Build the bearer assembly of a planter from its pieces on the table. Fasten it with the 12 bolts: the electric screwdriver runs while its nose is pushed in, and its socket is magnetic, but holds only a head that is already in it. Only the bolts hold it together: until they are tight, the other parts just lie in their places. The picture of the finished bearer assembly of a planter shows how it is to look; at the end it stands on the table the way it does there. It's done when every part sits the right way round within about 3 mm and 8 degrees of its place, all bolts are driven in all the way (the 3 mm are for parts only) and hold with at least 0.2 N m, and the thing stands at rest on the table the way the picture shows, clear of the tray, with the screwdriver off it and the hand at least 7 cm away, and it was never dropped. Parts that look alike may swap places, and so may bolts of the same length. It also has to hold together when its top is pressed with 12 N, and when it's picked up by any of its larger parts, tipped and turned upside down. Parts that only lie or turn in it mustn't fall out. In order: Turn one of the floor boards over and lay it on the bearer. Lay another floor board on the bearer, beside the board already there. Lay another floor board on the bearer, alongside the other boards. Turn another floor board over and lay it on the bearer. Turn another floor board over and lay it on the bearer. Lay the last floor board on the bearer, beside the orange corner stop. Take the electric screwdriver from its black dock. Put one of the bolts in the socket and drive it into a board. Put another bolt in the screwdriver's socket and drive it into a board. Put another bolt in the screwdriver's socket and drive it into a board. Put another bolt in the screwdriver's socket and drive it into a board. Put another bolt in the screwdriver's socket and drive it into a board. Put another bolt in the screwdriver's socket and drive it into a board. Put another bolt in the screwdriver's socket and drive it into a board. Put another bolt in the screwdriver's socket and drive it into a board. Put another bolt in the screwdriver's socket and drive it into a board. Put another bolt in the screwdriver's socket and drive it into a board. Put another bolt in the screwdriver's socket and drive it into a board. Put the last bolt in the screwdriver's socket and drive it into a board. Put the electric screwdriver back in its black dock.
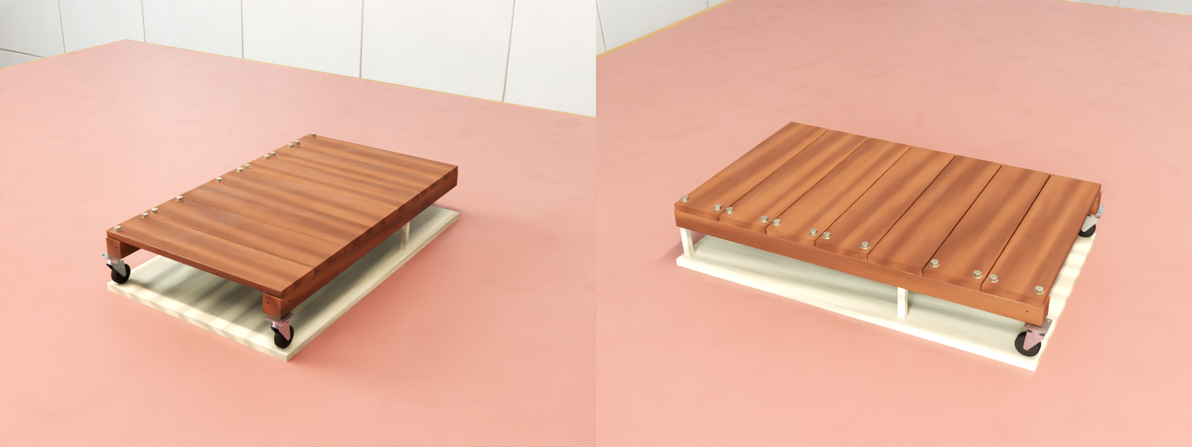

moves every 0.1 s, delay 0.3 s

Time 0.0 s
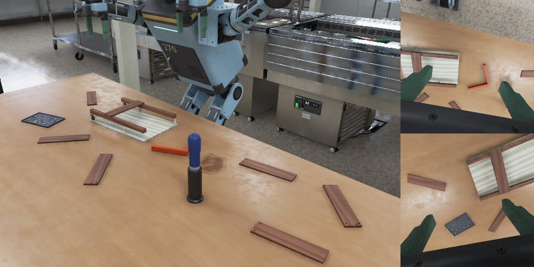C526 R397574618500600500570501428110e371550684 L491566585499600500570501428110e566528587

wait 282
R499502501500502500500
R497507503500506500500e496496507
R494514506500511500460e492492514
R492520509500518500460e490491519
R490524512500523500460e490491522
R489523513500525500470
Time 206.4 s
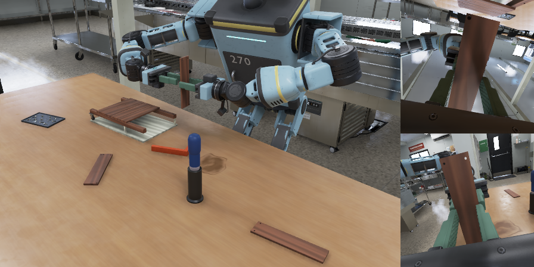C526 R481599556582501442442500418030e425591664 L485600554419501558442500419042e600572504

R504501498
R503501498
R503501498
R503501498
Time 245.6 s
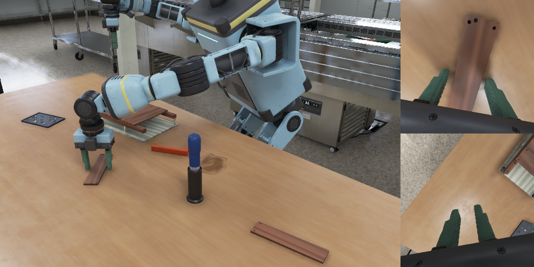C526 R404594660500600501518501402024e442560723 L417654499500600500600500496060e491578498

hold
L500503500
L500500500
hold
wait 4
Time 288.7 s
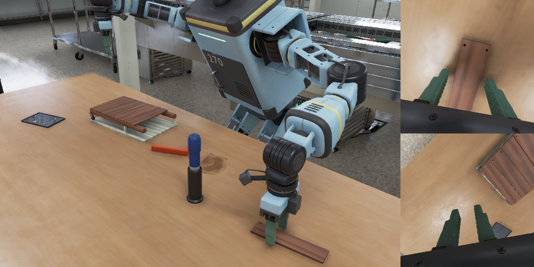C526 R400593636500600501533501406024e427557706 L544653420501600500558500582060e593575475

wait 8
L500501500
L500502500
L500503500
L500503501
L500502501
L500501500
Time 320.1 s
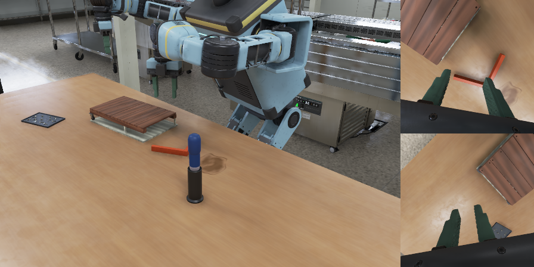C526 R400593636500600501533501406024e427557706 L469612550499600497599500483054e512562489

L510476470500475500500
L510478469500475500500
L511479468500475500500
L511481466500475500500
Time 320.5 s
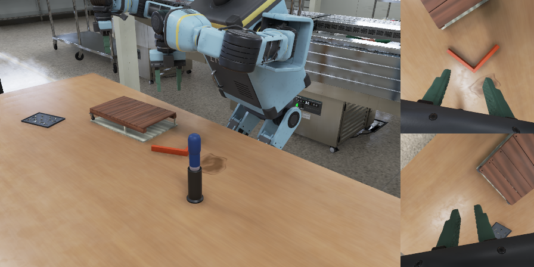C526 R400593636500600501533501406024e427557706 L473600535500600497598500521054e524555482

L511483462500474500500
L511489461500474500500
L511495462500474500500e529498493
Re500501500 L511499462500475500500
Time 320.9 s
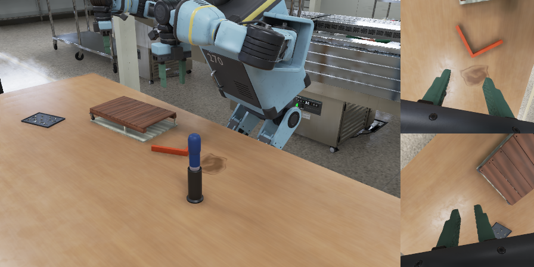C526 R400593636500600501533501406024e427557706 L478591521501600498582501557054e536552477

L511501462500475500500
L510503461500475500500
L511509461500476500500
L512509459500476500500
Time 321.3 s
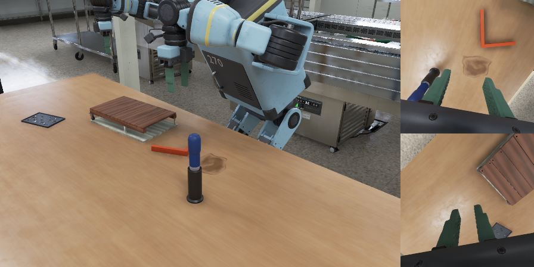C526 R400593636500600501533501406024e427558706 L483589504501600499554500584054e549551473

L514510458500476500500
L515510457499477500500
L516510457499478500500
L515510459500480500500
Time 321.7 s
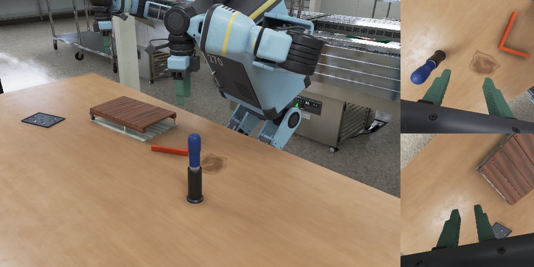C526 R400593636500600501533501406024e427557706 L488592486501600500519500598054e560554471

L512508463500483501500
L509505471499488500500
L506503481499492500500
L502502490499496500500
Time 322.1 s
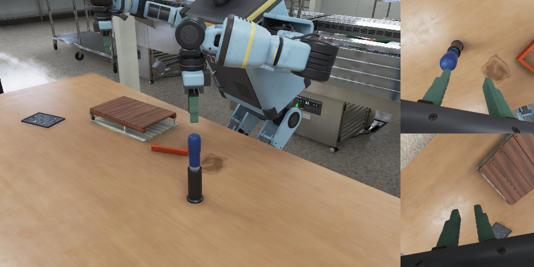C526 R400593636500600501533501406024e427557706 L494597467501600500487500599054e569558471

L501501496
hold
hold
hold
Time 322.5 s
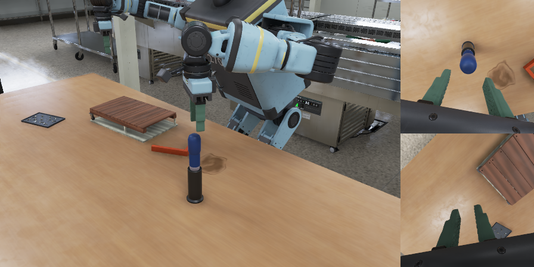C526 R400593636500600501533501406024e427557706 L497598460501600500476501597054e571559471

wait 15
L498504500
L497509499e499499500
L496516499
L495523498
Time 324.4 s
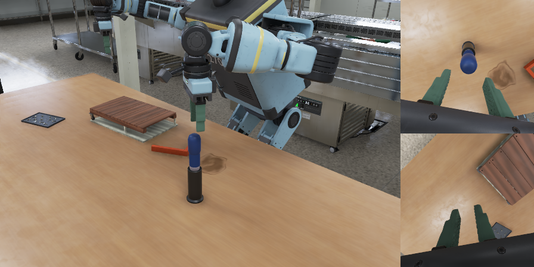C526 R400593636500600501533501406024e427557706 L497598460501600499477501597054e571559471

L496529499
L498529501
L499527501
L499525500
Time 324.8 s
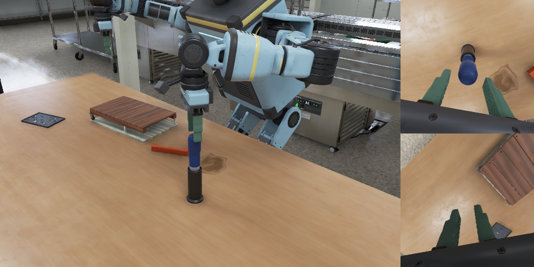C526 R400593636500600501533501406024e428556706 L495607459501600499477501597054e570560470

L500521500
L500517500501500501500
L500512500
L501507500500500500500
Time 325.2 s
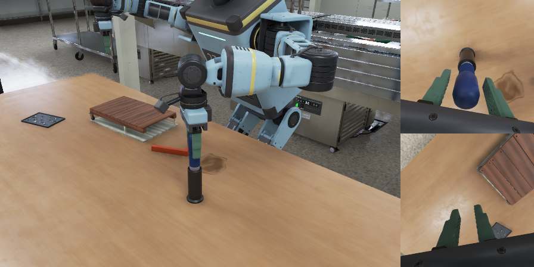C526 R400593636500600501533501406024e428556706 L494618460501600499477501597054e570564470

L501503500
L500501500
hold
hold
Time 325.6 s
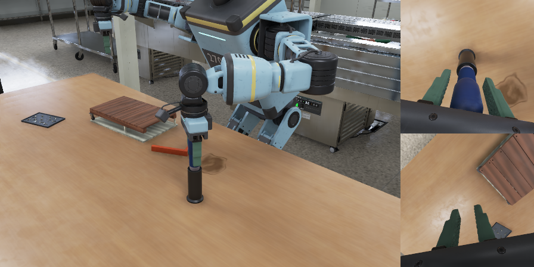C526 R400593636500600501533501406024e428556706 L494623460501600500477500597054e571566470

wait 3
L500502500
L500503499
L500504499
L501504499
L501503500
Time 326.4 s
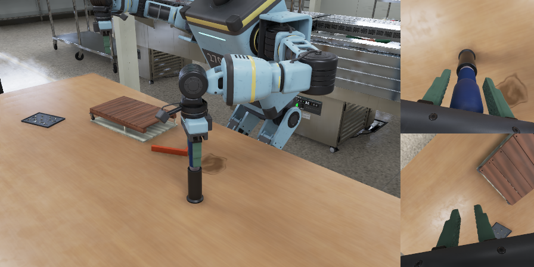C526 R400593636500600501533501406024e428556706 L494623460501600500477500597054e571566470

L501502500
L500502500
L500502500
L500502500
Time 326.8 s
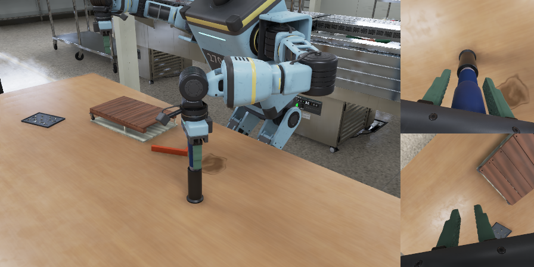C526 R400593636500600501533501406024e428556706 L495625459500600500477500597054e571567470

L500502500
L500503500
L500500500
hold
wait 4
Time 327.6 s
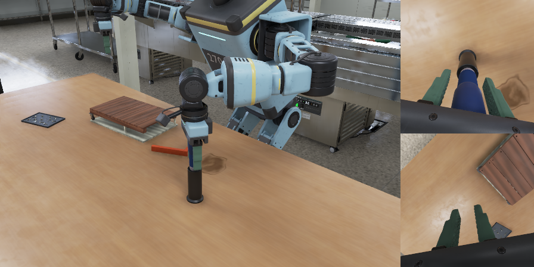C526 R400593636500600501533501406024e428556706 L495625459501600500477500597054e571567470

L500500500500500500466
hold
hold
hold
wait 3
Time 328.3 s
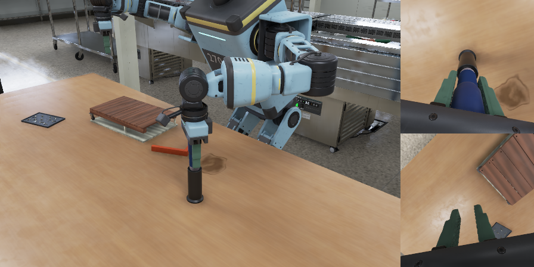C526 R400593636500600501533501406024e428556706 L495625459501600500477500597034e571567470

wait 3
L500499500
L500495499
L500488498
L500478498
L500471499
L499465500
L499463500
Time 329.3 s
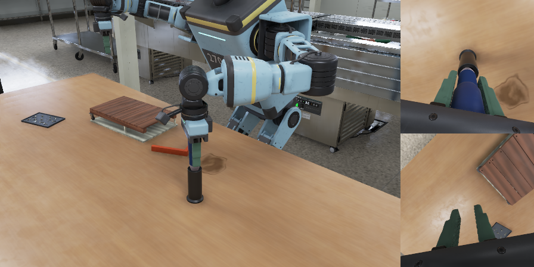C526 R400593636500600501533501406024e428556706 L495623459501600500477500597034e571567470

L499461500
L499463500
L500468500
L500475500
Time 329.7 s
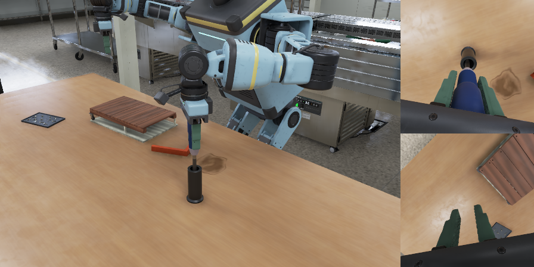C526 R400593636500600501533501406024e428556706 L494609459500600500477500597034e570563470

L500487500
hold
hold
hold
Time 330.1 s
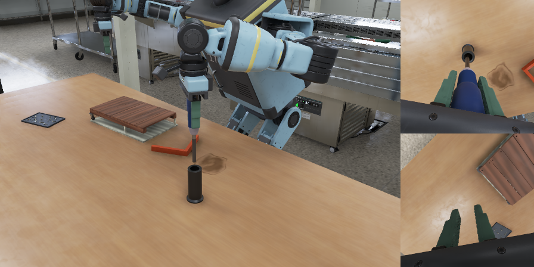C526 R400593636500600501533501406024e428556706 L494595459501600500477500597034e568559470

L500499500
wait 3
R500500499 L499499502
R498503493500499500500 L496499508e498496500
R496506485500498500488 L492498517500499500500
R494509474500497500500 L485495528
R492513465500496500500 L481494538500499500500
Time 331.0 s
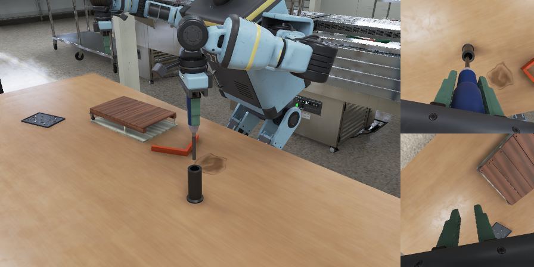C526 R400593636500600501533501406024e427556706 L494594459501600500477500597034e568559470

R491514461500495500500 L479493543500498500500
R491514461500495500500 L478493544e476492502
R491514460499494501500 L477494546501498500500
R490514460499494501500 L476495545500497500500
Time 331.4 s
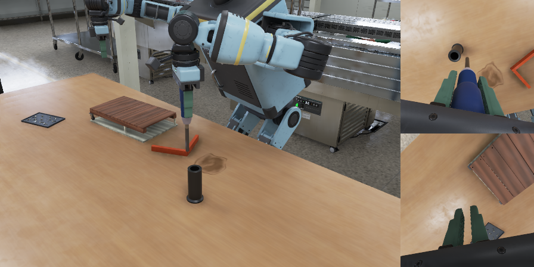C526 R398597625500600501538501407012e422555697 L488593471500600500475501597034e563557471

R490515461500494500500 L477495546
R491514461500494500500 L477493546500498500500e467490509
R492515461499494501500 L477492547501498500500
R492514461499494501500 L477491548501498500500
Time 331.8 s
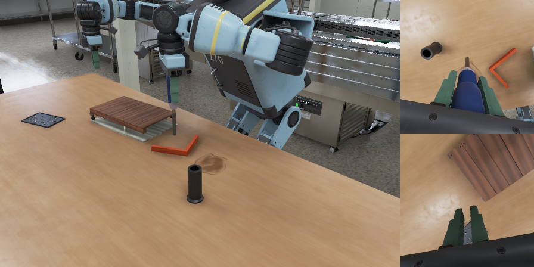C526 R393603608500600501546501411012e416556681 L478591490501600499472501596034e551554472

R493513465500495500500 L478493546500497500500
R493510470500496500500 L479495543e467489518
R495507478499498501500e500502479 L478494543500498500500
R497503487499499501500 L477492544500498500500
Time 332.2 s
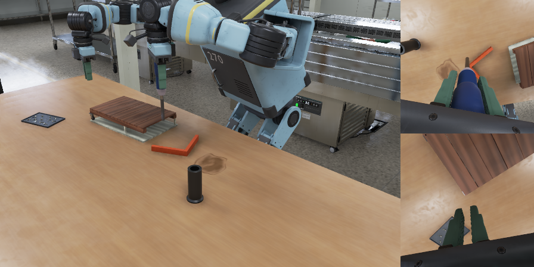C526 R389610591500600501554501416012e413558664 L468588511501600500469501595034e535550477

R497499494 L476491545500498501500
L477497543
R500500500 L478496539500499501500
L481495533
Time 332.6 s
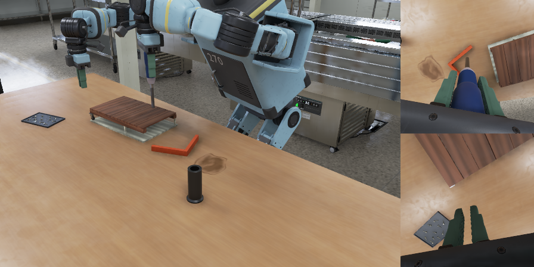C526 R387612580500600501557501418012e413558653 L458585530501600499466501594034e520545487

L487496523501499500500
L493497514
L497499506
hold
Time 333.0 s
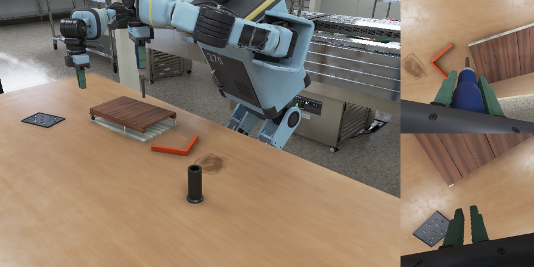C526 R387613580500600501557501418012e413559653 L449583547501600499464501593034e507543499

hold
L500499500
hold
B500499501
